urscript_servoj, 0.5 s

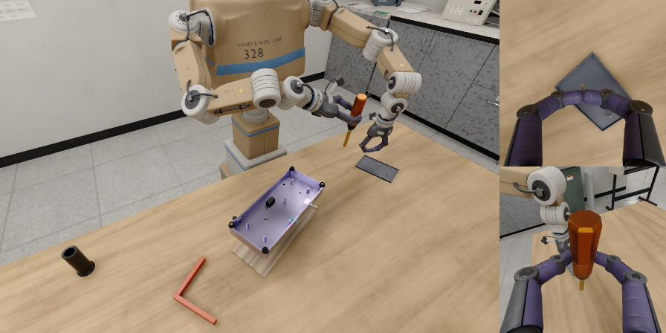R joints 60 15 -45 85 -56 -6 158, 492 60 330, 24 89 -39, 93 -33 -18, 22, tips 0 -19 145, 0 20 146. L joints 77 19 -96 48 -78 -3 9, 457 285 63, -7 3 -100, 36 93 1, 0, tips 0 7 130, 0 -6 130. Torso joints 547. Base. Camera 911 -528 717, -65 35 -68, 49 87 -2
servoj([1.0442, 0.2634, -0.7898, 1.4768, -0.9795, -0.1081, 2.7542]) # right
rq_move(210) # right
set_thumb([0.000, -0.019, 0.145]) # right
set_index([0.000, 0.020, 0.146]) # right
servoj([1.3387, 0.3320, -1.6810, 0.8445, -1.3542, -0.0447, 0.1600]) # left
rq_move(255) # left
set_thumb([0.000, 0.007, 0.130]) # left
set_index([0.000, -0.006, 0.130]) # left
set_torso([0.547])
set_base([0.000, 0.000, 0.0000])

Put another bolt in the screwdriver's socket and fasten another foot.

servoj([1.0569, 0.2728, -0.8090, 1.4825, -0.9668, -0.0982, 2.7698]) # right
rq_move(241) # right
set_thumb([0.000, 0.009, 0.131]) # right
set_index([0.000, -0.020, 0.125]) # right
servoj([1.4568, 0.3232, -1.8512, 0.8745, -1.3017, 0.2261, 1.1334]) # left
set_thumb([0.000, 0.003, 0.127]) # left
set_index([0.000, 0.001, 0.126]) # left
set_torso([0.546])
